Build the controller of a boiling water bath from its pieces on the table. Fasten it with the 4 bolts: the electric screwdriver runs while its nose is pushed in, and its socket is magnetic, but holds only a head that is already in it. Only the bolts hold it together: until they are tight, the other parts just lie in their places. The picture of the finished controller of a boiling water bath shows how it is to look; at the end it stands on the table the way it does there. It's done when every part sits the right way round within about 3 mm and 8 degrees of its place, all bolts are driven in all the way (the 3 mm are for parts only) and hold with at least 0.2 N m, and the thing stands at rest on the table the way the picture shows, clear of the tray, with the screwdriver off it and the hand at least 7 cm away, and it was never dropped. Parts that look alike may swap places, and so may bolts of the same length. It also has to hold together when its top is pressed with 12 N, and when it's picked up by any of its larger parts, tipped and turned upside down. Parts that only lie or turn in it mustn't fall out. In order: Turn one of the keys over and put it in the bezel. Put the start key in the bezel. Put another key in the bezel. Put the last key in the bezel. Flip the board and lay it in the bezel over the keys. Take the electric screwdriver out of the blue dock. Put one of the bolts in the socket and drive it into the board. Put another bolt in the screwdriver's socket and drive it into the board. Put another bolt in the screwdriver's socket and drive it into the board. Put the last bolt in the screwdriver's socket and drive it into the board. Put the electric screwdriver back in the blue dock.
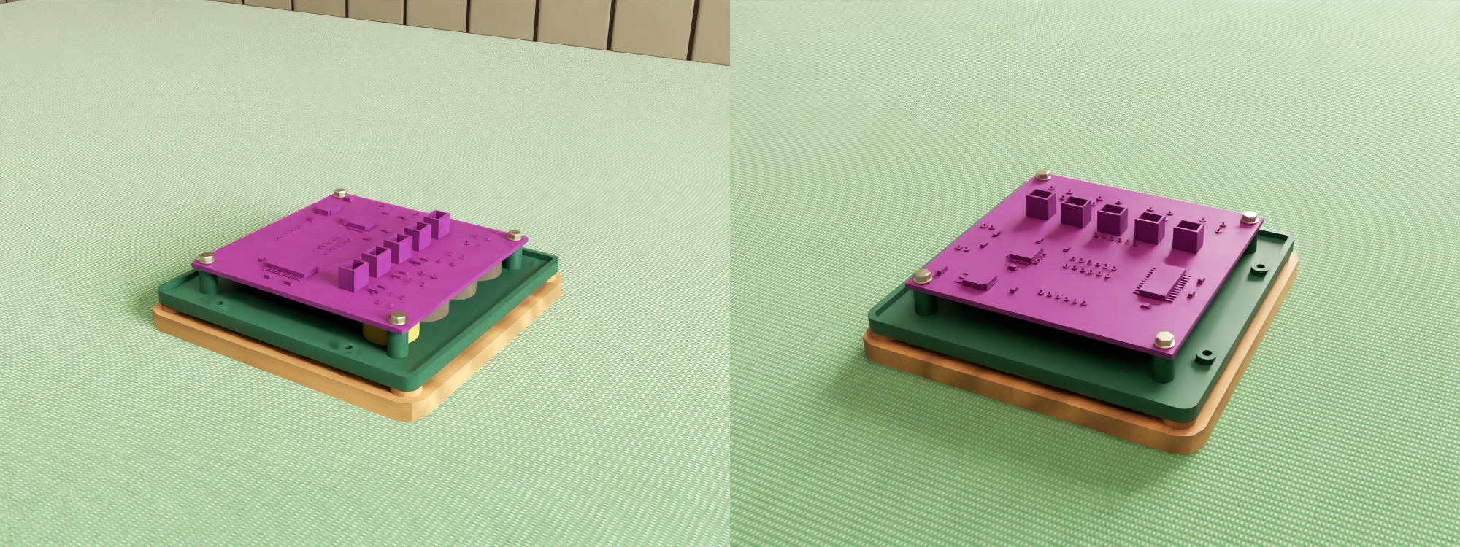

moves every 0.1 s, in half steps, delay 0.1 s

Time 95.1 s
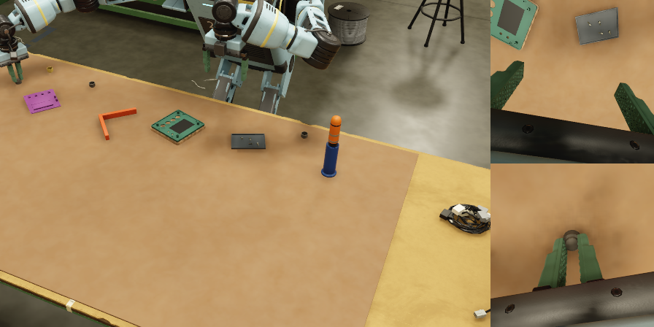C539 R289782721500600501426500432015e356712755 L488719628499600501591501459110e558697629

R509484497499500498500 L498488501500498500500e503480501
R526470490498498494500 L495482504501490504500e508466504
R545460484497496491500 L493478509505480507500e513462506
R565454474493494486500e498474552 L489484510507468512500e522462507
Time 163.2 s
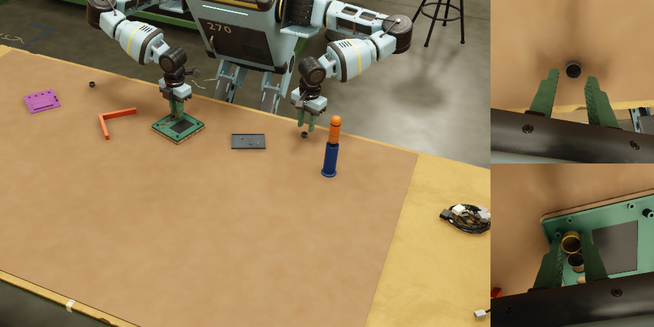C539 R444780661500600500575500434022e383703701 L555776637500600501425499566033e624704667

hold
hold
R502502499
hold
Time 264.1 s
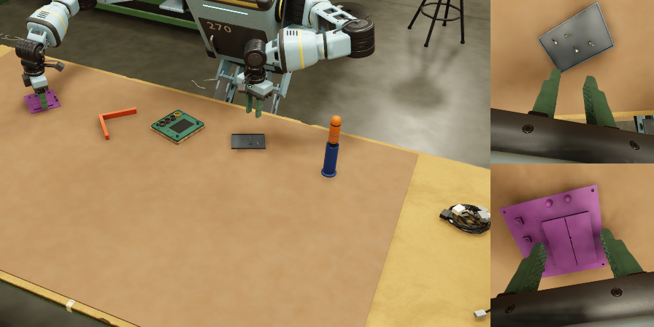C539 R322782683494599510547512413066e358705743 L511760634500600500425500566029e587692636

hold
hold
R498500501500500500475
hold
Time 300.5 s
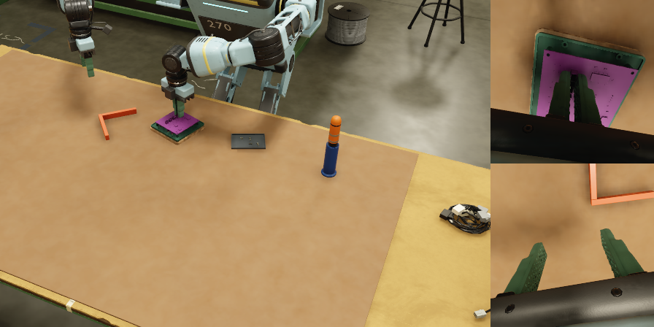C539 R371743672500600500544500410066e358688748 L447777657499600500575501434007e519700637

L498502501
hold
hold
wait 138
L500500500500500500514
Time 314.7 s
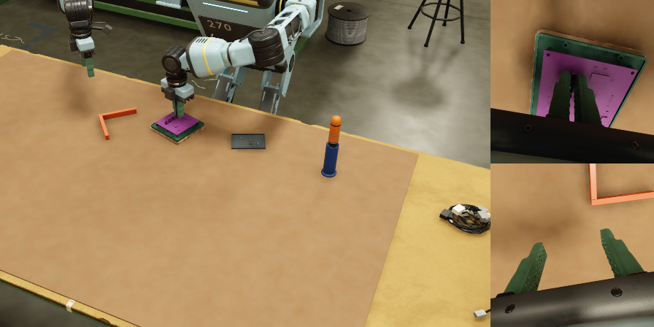C539 R371743672500600500544500410066e358688748 L447778657499600500575501434007e519701637

L500500500500500500511
hold
hold
hold
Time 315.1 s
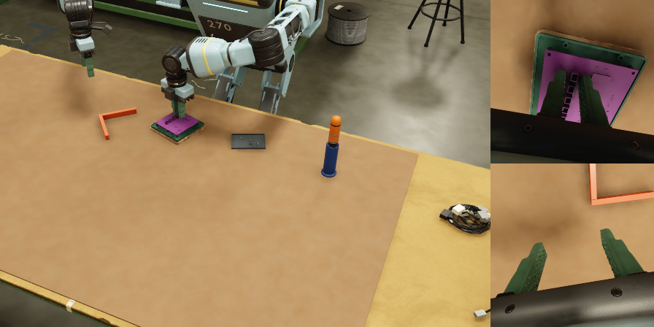C539 R371743672500600500544500410066e358688748 L447778657499600500575501434018e519701637

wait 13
R499496498 L500498500
R499484498498500501500e497512499 L502486499e504500501
R499468498 L501466497
R500454500 L499452496498500501500
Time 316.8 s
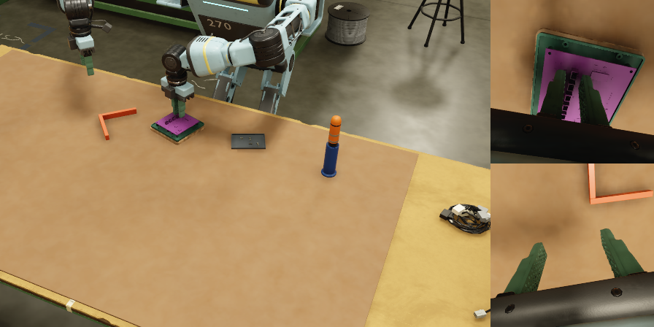C539 R371740672499600499544499410066e358689748 L447775657499600499575500434018e519701637

R502442499 L500444500e508468510
R500432500498500501500e506476498 L499434498e509454518
R500432500e508476499 L499434498e509446524
R499450503e512474498 L500446500e508454529
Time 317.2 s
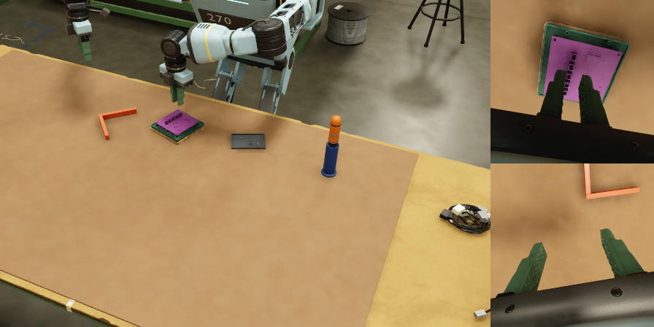C539 R371727672499600498544499410066e358685747 L447762656498600498575500434018e520693637

R500458500e516474496 L501458502e509464531
R500474500502500499500e518488496 L501474502e509478531
R500494500e518504496 L501492502502500499500e508498529
R500508500502500499500e514512497 L501504504e506510523
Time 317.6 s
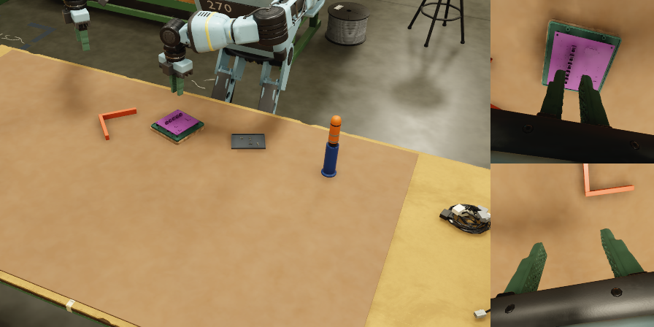C539 R371719672499600499544499410066e359680747 L447754656499600499575500434018e521685640

L503508501
hold
hold
hold
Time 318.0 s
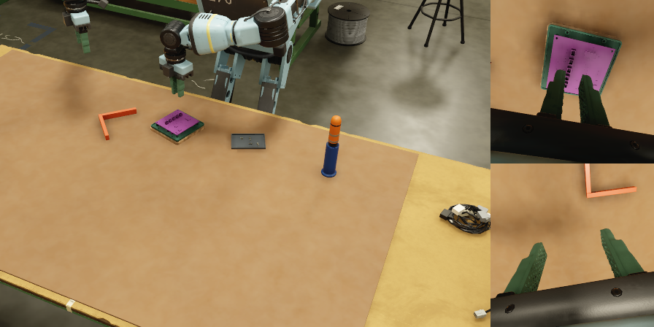C539 R371721672500600500544500410066e361682746 L447756657499600500575500434018e522687642

hold
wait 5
B500501500
B500504500
B500507500
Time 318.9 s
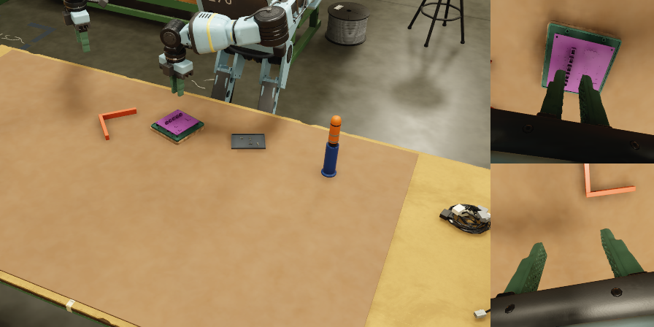C539 R371720672500600499544500410066e361682746 L447755657499600499575500434018e522686642

B500510500
B500514500
B500517500
B500520500
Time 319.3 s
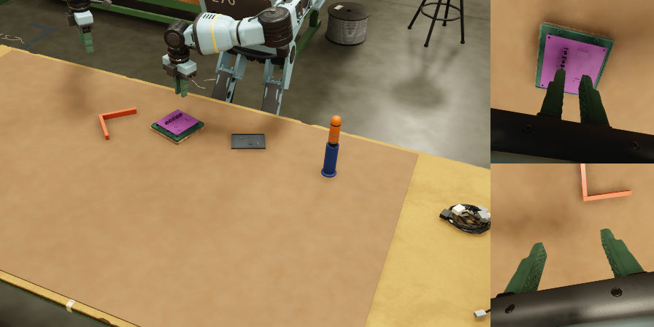C539 R375720670500600499544499410066e365682745 L451755655499600499575500434018e526686640

B499522500
B499525500
B500528500
B500530500
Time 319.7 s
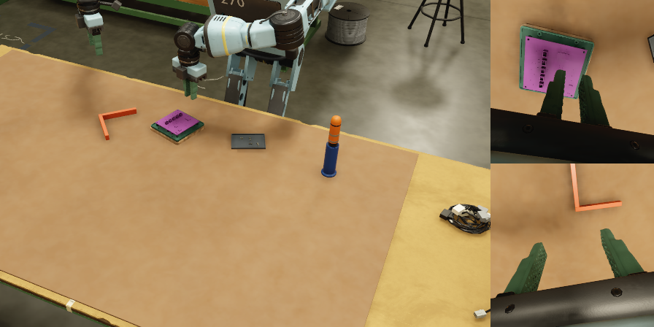C539 R384720667500600499544499410066e373682741 L459755651499600499575500434018e535686637

B500532501
B499534501
B499536500
B499537500
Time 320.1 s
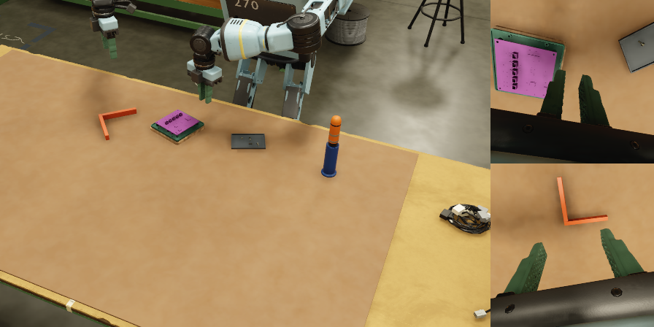C539 R396720661500600499545500410066e386682735 L472755646499600499575500434018e547686631

B500538500
B500539500
B500539500
B499539500
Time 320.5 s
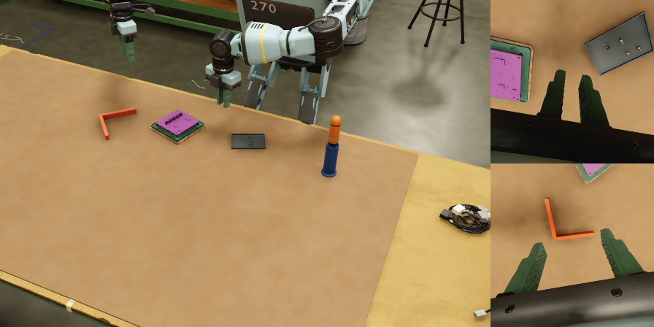C539 R412720654500600499545499410066e401682729 L487755639499600499575500434018e562686625

B499539500
B499540501
B500539501
B500538500
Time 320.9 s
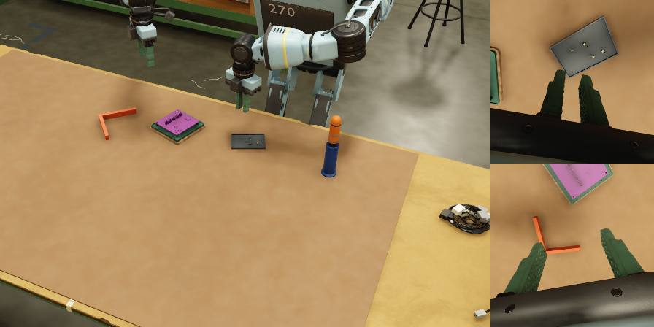C539 R427720648500600499545499411066e417682722 L503755633499600499575500434018e578686618

B500536500
B499535500
B499533500
B499532500
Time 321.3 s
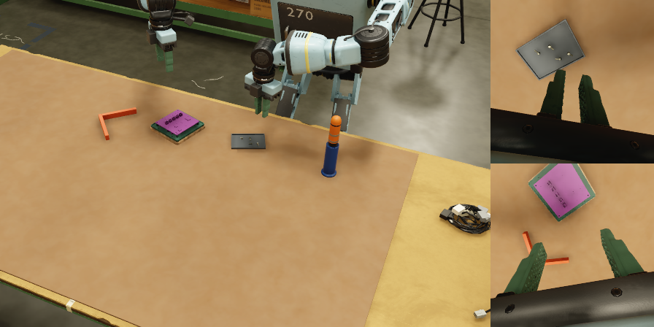C539 R442720641500600499545500411066e431682716 L518755626499600499575500434018e593686612

B500529500
B500527500
B500524500
B500522501
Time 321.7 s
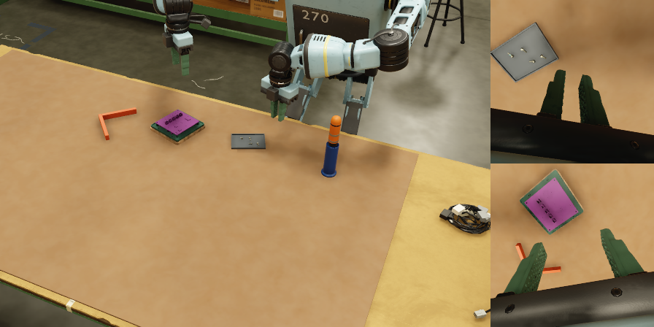C539 R454720636500600499545500411066e443682711 L530755621499600499575500434018e605686607

B500519501
B500516500
B499512500
B499509500
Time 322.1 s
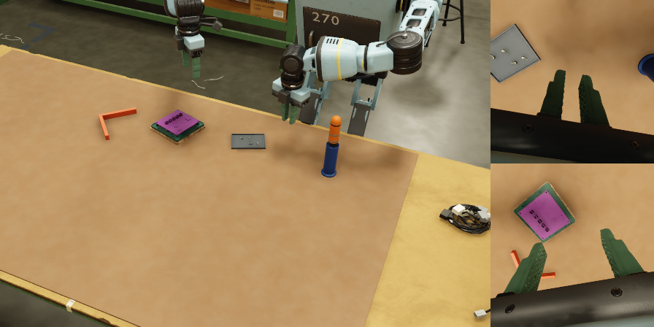C539 R462720633499600499545500411066e451682707 L538755618499600500575501434018e613686604

B500506500
hold
hold
L498500501
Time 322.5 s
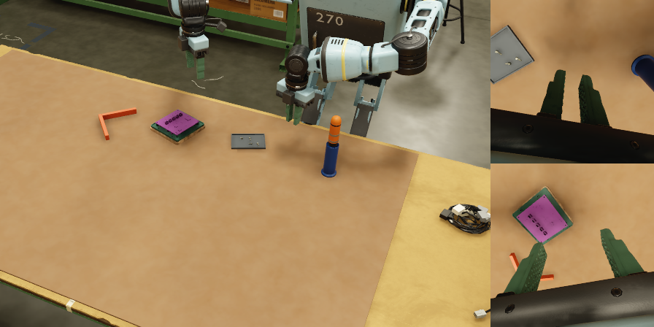C539 R465720632499600499545500411066e454682706 L540755617499600499575500434018e615686603

hold
hold
hold
hold
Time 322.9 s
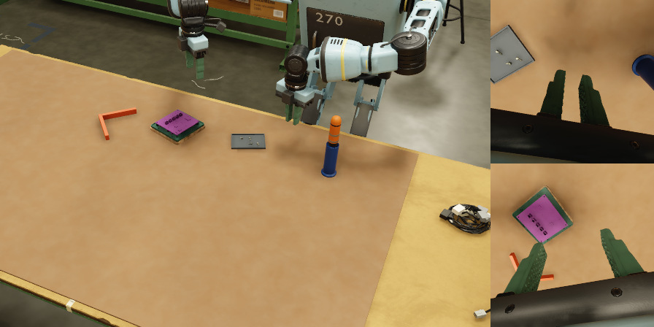C539 R464720632500600499545500411066e454682706 L540755617499600499575500434018e615686603

hold
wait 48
R502496499 L502498499
R506490498 L506492498
R515478495500502500500 L514482493500496500500
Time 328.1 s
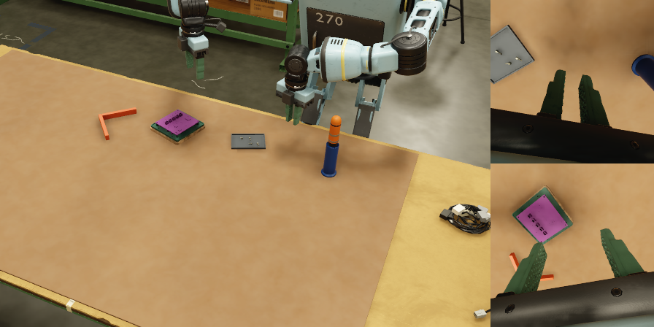C539 R464720632500600499545500411066e454682706 L540755617499600499575500434018e615686603

R530466489500508500500 L529472487500490500500
R548462480500514500500e511478471 L548466480500482500500
R567466473500522500500e513468461 L567462473500472500500
R578474469500528500500 L579464471502464499500
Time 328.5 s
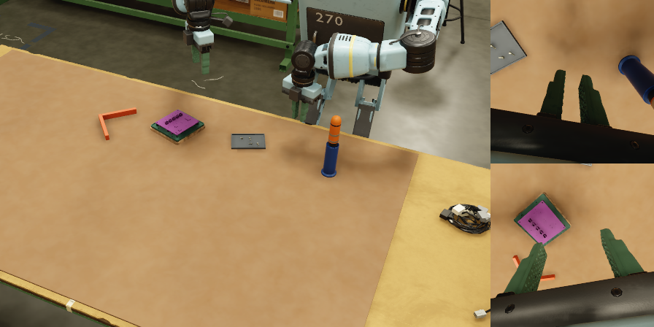C539 R471714629500600499540499408066e455679702 L546749614499600499580500440018e622683600

R585486471502532499500e521472452 L585470469502462499500
R589488470500534500494 L587468464500460500500
R591496469500536500500 L590474465500458500500
R592504466499536498485e534492441 L590480467502458499500
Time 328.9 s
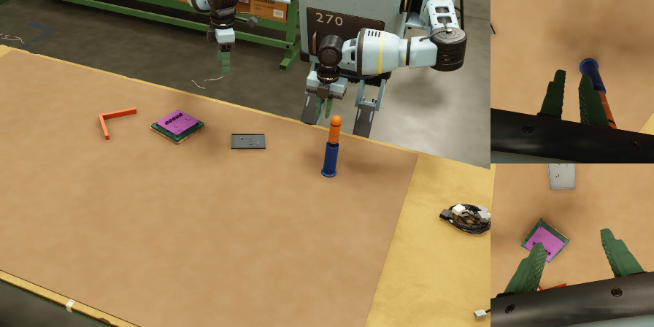C539 R488709623499600500518500402066e459673692 L564742607499600499593501464018e641678596

R593506462499536498500 L591484463502458499500
R593508462500536500500 L594490461502456499500
R591512465500534500500 L596496461502456499500
R592514466500534500500 L596502459500456500500e592496520
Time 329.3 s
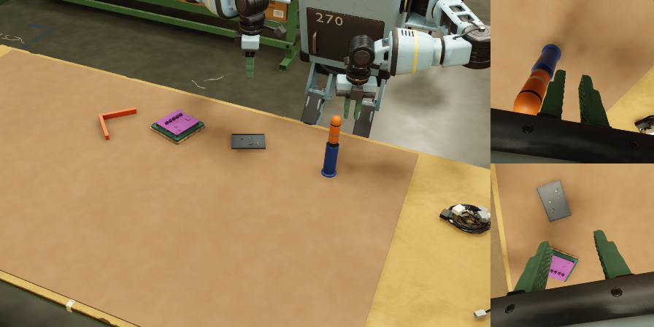C539 R509710615499600500491500400051e468671678 L584739600499600500600501495018e661677596

R590516465500536500500 L596512459499458498500
R589518463500536500503 L594520461501464497500
R591518463499536498500e564496449 L594524461500472500500
R593520464499536498496 L591530463500482500500
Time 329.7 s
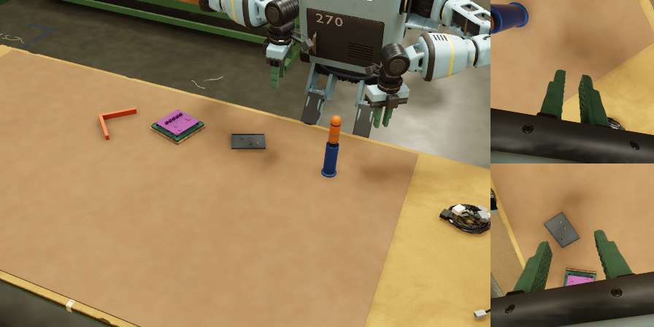C539 R528714608499600500465500406054e480672666 L605741591499600500597500526018e681678601

R594520466500536500500 L585530465
R592528466500534500500 L582534468
R590524465498534501500 L579530467500498500500
R586528468498534501500 L576530470
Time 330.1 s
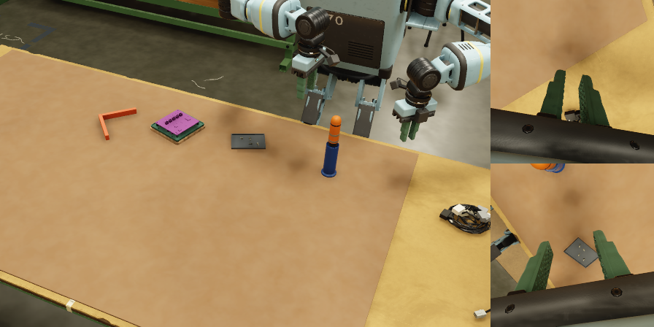C539 R549719600500600501441501419050e496673655 L624747583499600500594501534018e696680609

R581530471500532500500 L571528472
R567532473500526500500 L559522476
R547530478498518501500 L548518480
R529524485497512499500 L533512486
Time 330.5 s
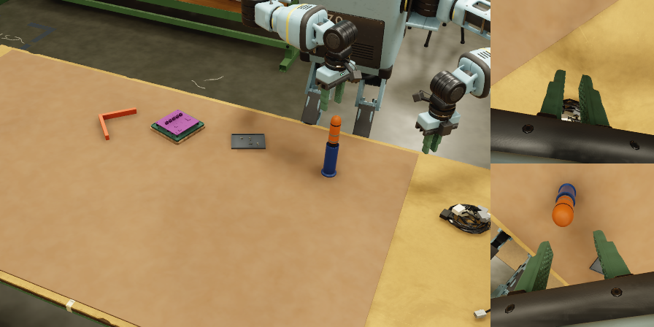C539 R566725594499600501424500435050e513675649 L639753577499600500594501535018e704682616

R515516495 L520508491
R506510498 L509502497
L504500499
R500500500500500500500
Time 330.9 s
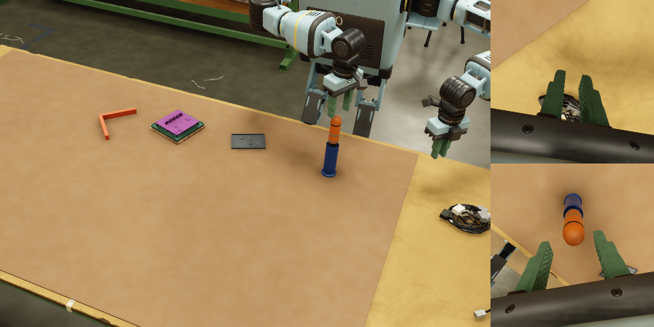C539 R570729592500600501421500439050e517677648 L644755575499600500594501535018e706682618

hold
hold
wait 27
R497506499
R497514499
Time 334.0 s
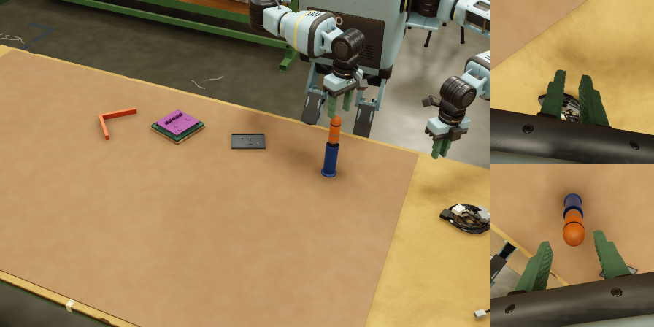C539 R570729592500600501421500439050e517677648 L644755575499600500594501535018e706682618

R497524499
R497532499
R498546501
R498556501
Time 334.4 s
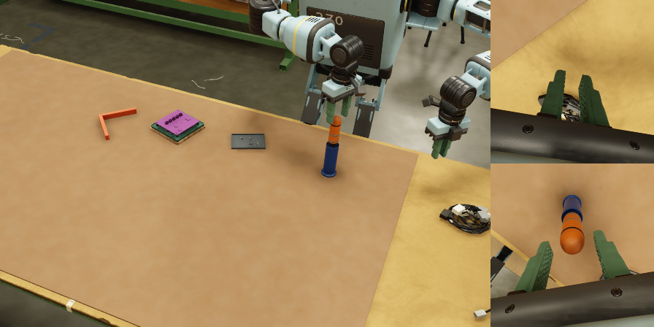C539 R570735592500600501421500439050e517680648 L644755575499600500594501535018e706682618

R498556501
R501554502
R501544502
R500532500
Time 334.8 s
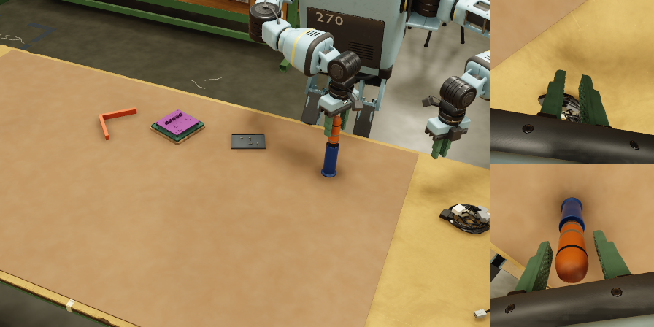C539 R570747592500600501421500439050e517686648 L644755575499600500594501535018e706682618

R500520500
R501512502
hold
hold
